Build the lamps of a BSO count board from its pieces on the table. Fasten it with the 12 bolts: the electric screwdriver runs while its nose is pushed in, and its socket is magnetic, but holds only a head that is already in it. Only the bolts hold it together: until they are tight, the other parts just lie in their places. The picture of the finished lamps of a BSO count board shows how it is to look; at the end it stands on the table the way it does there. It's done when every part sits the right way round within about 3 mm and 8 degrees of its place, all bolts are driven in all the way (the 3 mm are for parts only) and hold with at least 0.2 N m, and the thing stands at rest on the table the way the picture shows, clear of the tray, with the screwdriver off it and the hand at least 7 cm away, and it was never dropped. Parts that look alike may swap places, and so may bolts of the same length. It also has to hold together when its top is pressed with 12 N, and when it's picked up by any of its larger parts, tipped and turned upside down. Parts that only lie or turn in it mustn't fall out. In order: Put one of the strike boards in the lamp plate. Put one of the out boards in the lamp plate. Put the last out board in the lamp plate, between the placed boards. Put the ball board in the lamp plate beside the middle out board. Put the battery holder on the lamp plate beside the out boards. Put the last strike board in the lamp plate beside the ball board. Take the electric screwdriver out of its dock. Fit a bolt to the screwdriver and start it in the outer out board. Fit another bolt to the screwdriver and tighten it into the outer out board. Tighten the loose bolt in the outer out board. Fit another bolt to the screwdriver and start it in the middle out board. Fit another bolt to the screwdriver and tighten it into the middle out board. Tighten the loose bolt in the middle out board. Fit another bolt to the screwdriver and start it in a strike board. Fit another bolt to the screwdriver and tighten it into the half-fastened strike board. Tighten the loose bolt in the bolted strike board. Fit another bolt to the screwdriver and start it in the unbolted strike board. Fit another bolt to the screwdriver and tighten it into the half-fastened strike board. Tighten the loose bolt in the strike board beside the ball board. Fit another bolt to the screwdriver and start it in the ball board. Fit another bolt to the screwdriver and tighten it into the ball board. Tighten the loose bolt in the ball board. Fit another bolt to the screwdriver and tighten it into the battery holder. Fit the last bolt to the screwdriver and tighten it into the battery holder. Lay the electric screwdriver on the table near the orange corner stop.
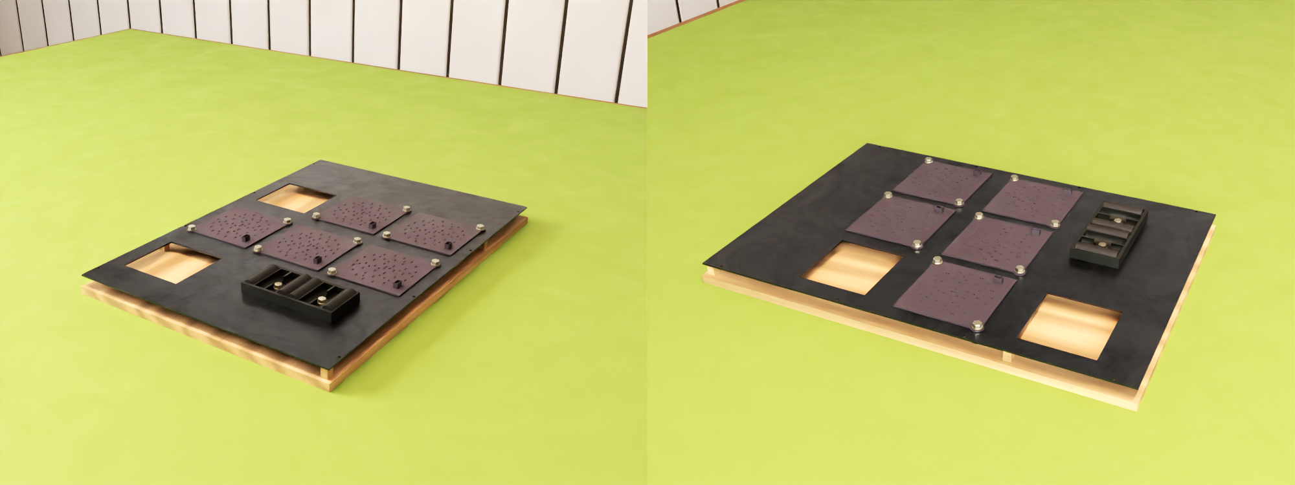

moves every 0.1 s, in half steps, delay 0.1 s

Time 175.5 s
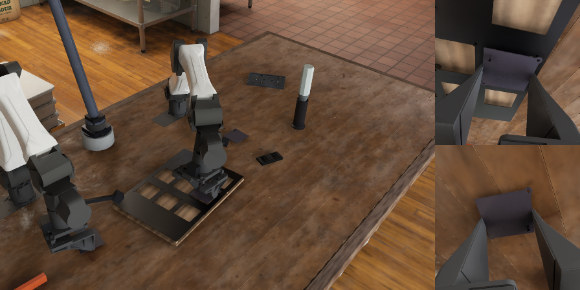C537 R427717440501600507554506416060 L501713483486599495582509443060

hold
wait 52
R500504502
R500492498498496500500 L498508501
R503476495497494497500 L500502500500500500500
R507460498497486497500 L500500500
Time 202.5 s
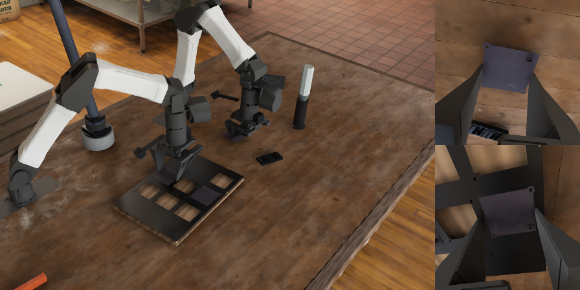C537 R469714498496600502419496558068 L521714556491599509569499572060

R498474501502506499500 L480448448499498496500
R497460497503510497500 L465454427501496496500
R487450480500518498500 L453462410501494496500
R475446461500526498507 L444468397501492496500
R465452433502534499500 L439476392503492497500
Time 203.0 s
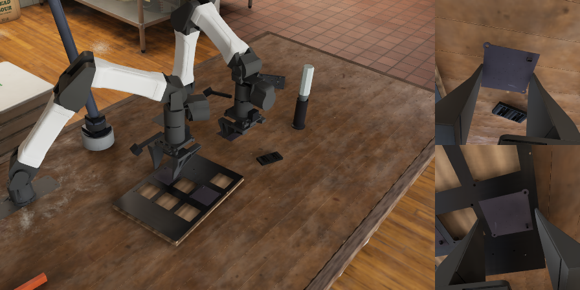C537 R466709495495600502424495565074 L514704541494599509567497574060

R454464414503538497500 L435482392502492499500
R443476401502540499500 L435488392502492499500
R439482398502540500500 L438492393501492496500
R439484398502540500500 L437496391501492496500
R439484400502542499500 L436500393501492496500
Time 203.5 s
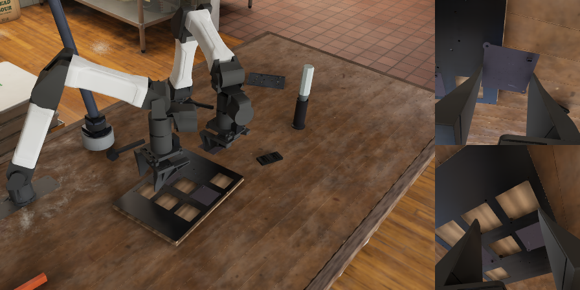C537 R455704472496600504448495585075 L500701517497599510563495578060

R432484404500542498500 L435504392502492499500
R424486408500542498500 L436510395502492499500
R417488413502540499500 L440520402500492498500
R413490414502538499500 L447530416500494498500
R409492413500538498500 L461538436500494498500
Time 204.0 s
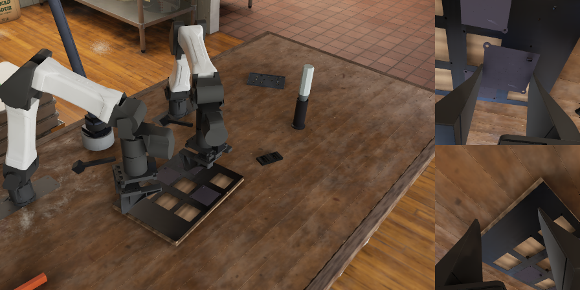C537 R440702454497600505473494596075 L490703498498599510559493581060

R406492414500540498500 L473544454
R405492418500540498500 L484542475
R401494419500540498500 L491536487500498500500
R399496425500540498500 L495524495
R396500432500542498500
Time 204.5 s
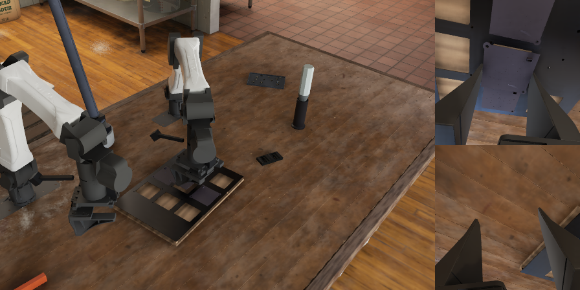C537 R420701436500600506502494600075 L487709492499600509557493582060

R394502438500542498500 L495516503
R391504441500542498500
R390508445502542499500
R389510449502542499500
R390514455502542499500
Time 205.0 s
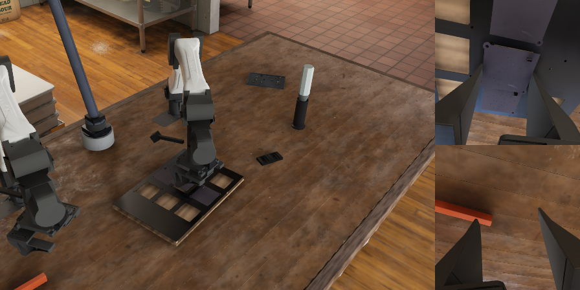C537 R395702422502600506537494593075 L486710492499600509557493582060

R391516460502544499500
R389516459500544498500
R389514457499544498500
R397516459499544498500
R410522463499542498500
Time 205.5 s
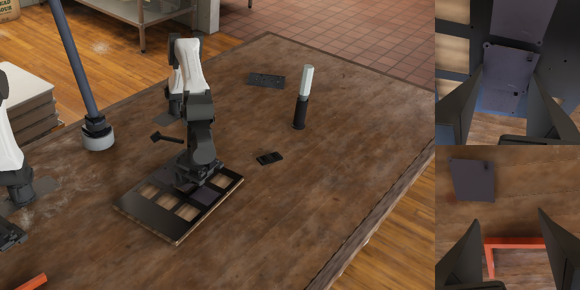C537 R374704414504600505563493577075 L486710492499600509557493582060

R434534477500536498500
R457544491502528499500
R478540496502520500500
R491534504504512499500
R499524506504506499500
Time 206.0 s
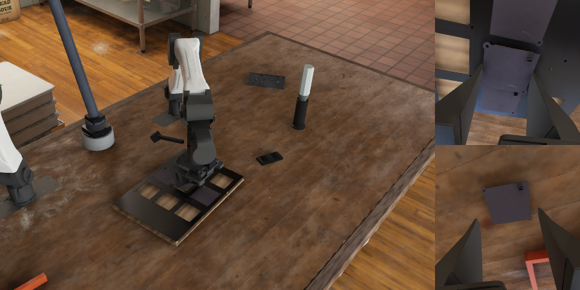C537 R365711411505600504577493564075 L486710492499600509557493582060

hold
R499510504
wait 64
R501512502 L500512502
R501516502502500500500 L504514501502500499500
R503520503 L506520501504500499500
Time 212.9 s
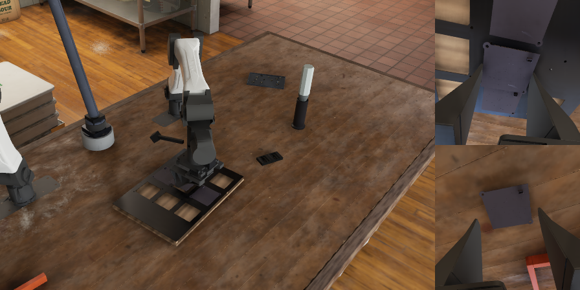C537 R365712411505600505577493564075 L487710492499600509557493582060

R503524503 L508524502
R503528503 L507528504504500499500
R505530503 L507528504504500499500
R503526503 L507528504
R503520503501500502500 L507524504
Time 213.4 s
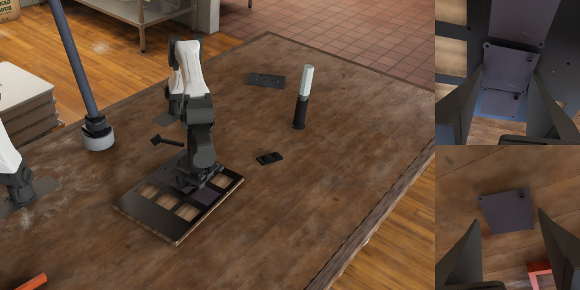C537 R366716411505600505577493564075 L487713492499599510557492582060

hold
hold
hold
R501508504502500500483
hold
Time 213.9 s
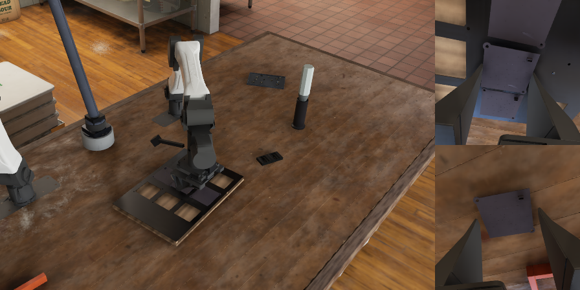C537 R366717411505600504577494564071 L487713492499599510557492582060

hold
R501508504504500501496
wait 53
L505522503
hold
hold
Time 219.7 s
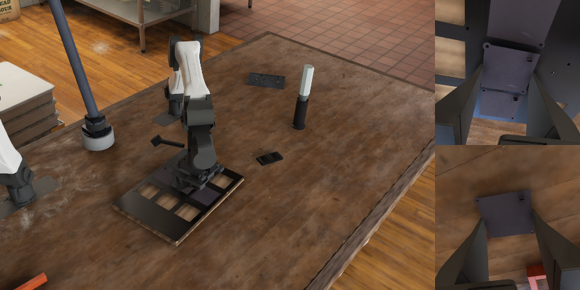C537 R366717411505600505577493564060 L487713492499599511557492582060

L504510501
L500500500502500500500
L504494499
L511496499502500499500
L511498497
L511500499502500499500
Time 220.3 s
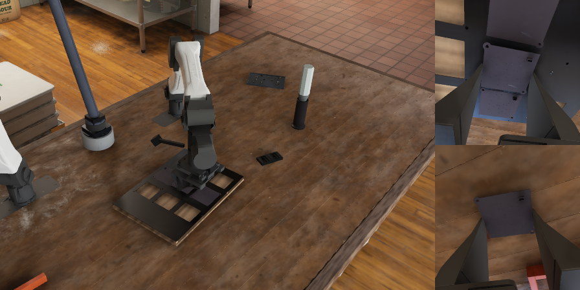C537 R366717411505600505577493564060 L488712492499599512557491582060

hold
L508502500
hold
hold
hold
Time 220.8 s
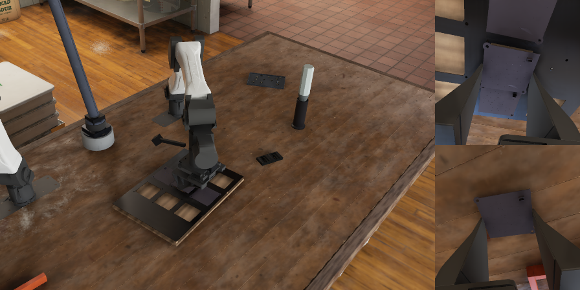C537 R366717411504600504577494564060 L488712492499599512557491582060

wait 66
L504504501
L498500500500502498500
L493496496497502497500
hold
L492500498
L494502500
L496504501499500498500
L498502500
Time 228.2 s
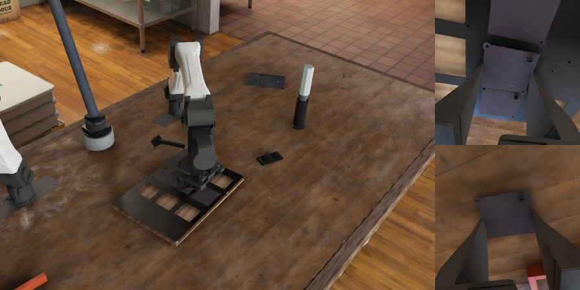C537 R366717411504600504577494564060 L487713492500599511557491582060

L497502497
L497500497
hold
hold
hold
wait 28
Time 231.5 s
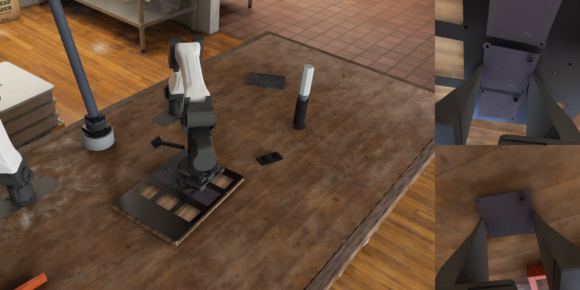C537 R366717411504600504577494564060 L487714492500599511557491582060

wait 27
L497496497499500498514
R500496500500500500500 L499498498498500500508
R501478494498498500500 L494502492495500503500
R511462499496498501500 L494496492
R524446504496498501500 L495486497498498501500
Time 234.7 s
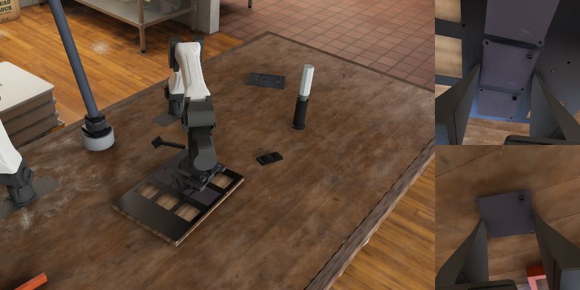C537 R366716412504600505576493564060 L488713492500599511557491582068

R544444522496498501500 L500472498496494499500
R564454541500496502500 L507458498494488499500
R582462558501494502500 L521448505494480499500
R593470571503494505500 L538444522498472500485
R598474579505494505500 L565450537498462500500
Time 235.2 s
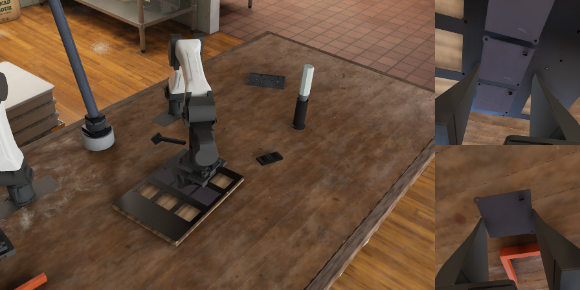C537 R380707420503600504574495567060 L490708495499599512549490586055

R600476579505494505500 L588458545495456497500
R603476574503494505500 L601468557497452497500
R606474568499492504500 L605476566498452500500
R606478568499492504500 L602484569500452500500
R607482566499494504500 L600488569500450500500
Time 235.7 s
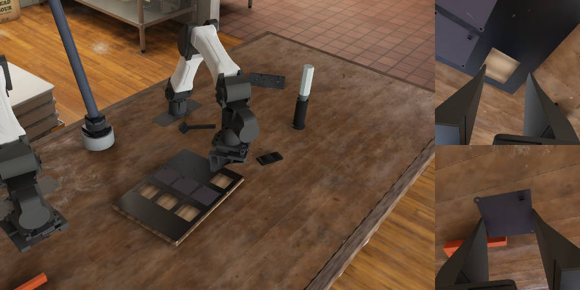C537 R403703434500600507570495571060 L511703506497599510518490598053

R609486565499494506500 L601496565500450500500
R609490565500494506500 L606506562499450498500
R611496566500494506500 L608510563499450498500
R614500564499494506500 L607510565500452500500
R618502563499492504500 L600518563500452500500
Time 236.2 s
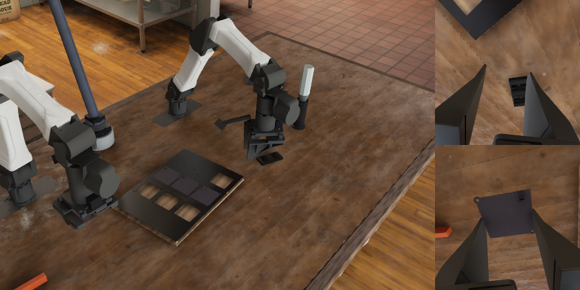C537 R429701449497600506566498575060 L535704520495599509478490597053

R618504565499492504500 L593530555500454500500
R616506565499492504500 L570544543502460500500
R615508567497494503500 L546552530503468503500
R617510569497494503500 L526548519503476503500
R617510569497492503500 L512538511501484502500
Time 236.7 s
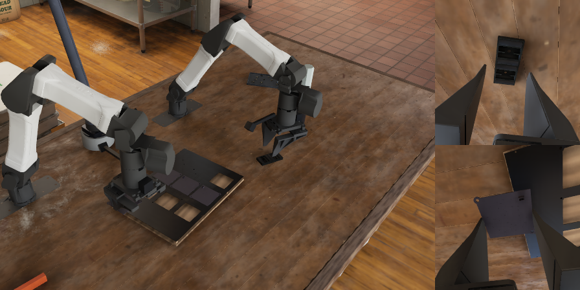C537 R451702461495600504562500578060 L546711528493599509456489589053

R609516565 L503528505
R596522560500494502500
R575532546500494502500
R554540532498494500500 L499514504
R530542520500496502500
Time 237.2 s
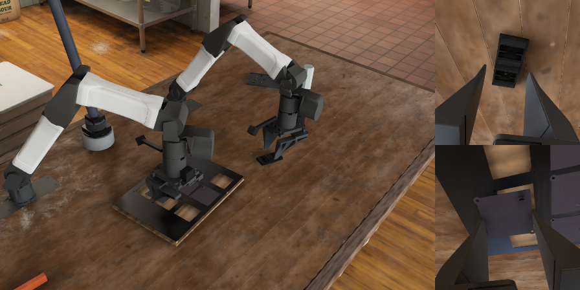C537 R470707472495600503558500581060 L547713528493599509454489588053

R508540510499496504500
R501530502
hold
hold
hold
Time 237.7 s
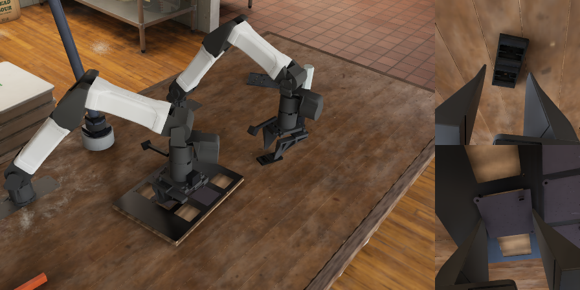C537 R471711474495600503557500582060 L547713528493599509454489588053

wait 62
R496512499 L498514500
R499514498501500502500 L498518500
R497520497501500504500 L498524501
R497524497 L497530503499498504500
R495526497 L495534503
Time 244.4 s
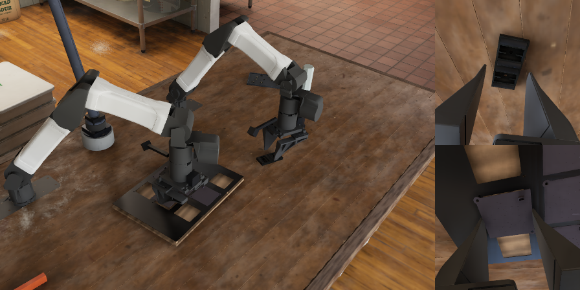C537 R471711473494600503558500582060 L547714528492599509454489588053

R497526497 L497532503
R497524497 L499528504501498504500
R497520497 L499524504
L497518503
R496516499
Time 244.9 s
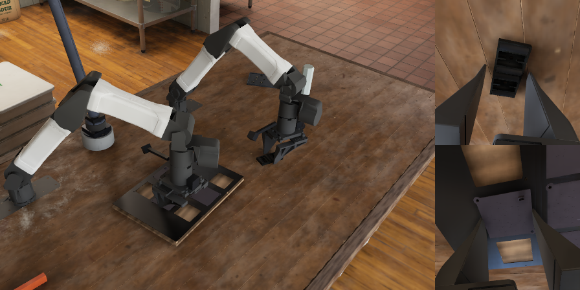C537 R471713473494600503558501582060 L547718528492599508454489588053

hold
R497516497 L498512501501500504479
hold
hold
hold
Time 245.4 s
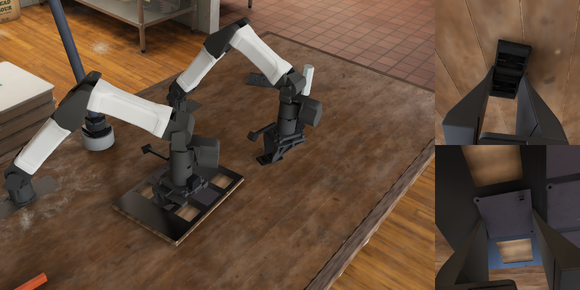C537 R471713473494600503558501582060 L547718528491599508454489588035

L500512502
L500512502499498504496
hold
hold
L500512502501500502500
hold
hold
L499512504
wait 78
R499514498501500502514 L500506502
R498508500500500502508 L502488499498504500500
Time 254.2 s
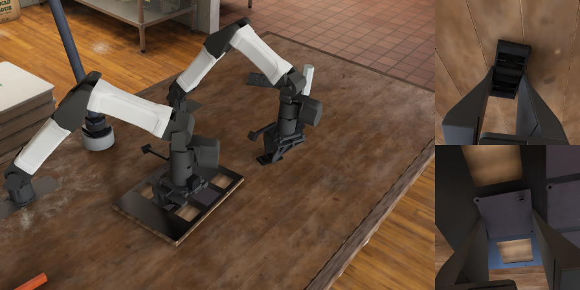C537 R471713473494600503557501582063 L547718528491599508453489588035

R503502503500500498500 L501468494497508497500
R509496504501500494500 L494450490497514497500
R507484498 L481438487497522497500
R505470497499498496500 L454436484496532499500
R500456492 L431444480496538499500
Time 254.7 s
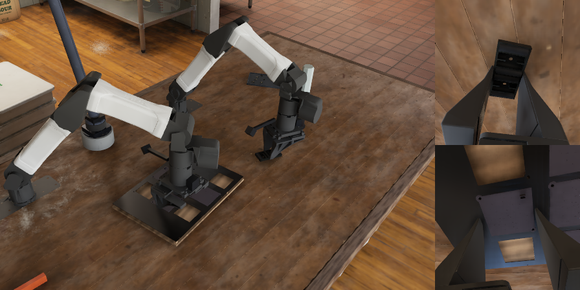C537 R471712473494600503557501582068 L543712527491599509464488592035

R483450477501496496500 L415454476496542499500
R463450460503494497507 L405464476496546499500
R447454433503494495500 L398472478498546500500
R432466417503492495500 L398474480500546500500
R423476406503492495500 L396478480500546500500
